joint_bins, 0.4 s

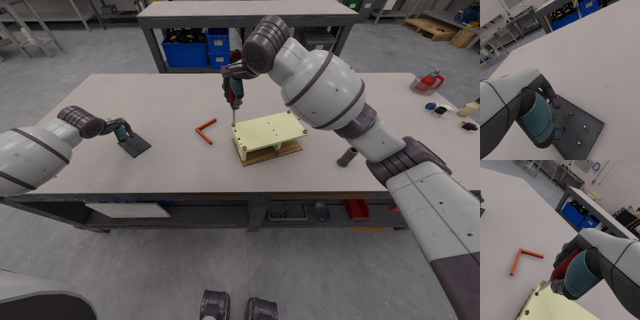R joints 92 22 -57 108 45 -83 36, 735 105 249, 7 6 -100, 83 55 9, 24, tips 22 34 153, 34 78 155, 9 79 154. L joints 28 68 -6 102 42 -59 53, 672 603 31, 6 -8 -99, -87 -50 -2, 1, tips 24 -42 133, 27 -74 135, 9 -54 93. Torso joints 417. Base. Head 8 54. Camera 215 10 599, 58 8 -81, 14 -99 0

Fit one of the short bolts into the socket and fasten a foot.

125 129 126 128 126 129 127 18 128 128 128 128 128 128 128 128 128 132 119 121 124 119 130 128 4 128 128 128 128 128 128 128 128 128 128 128 128 128 128 128
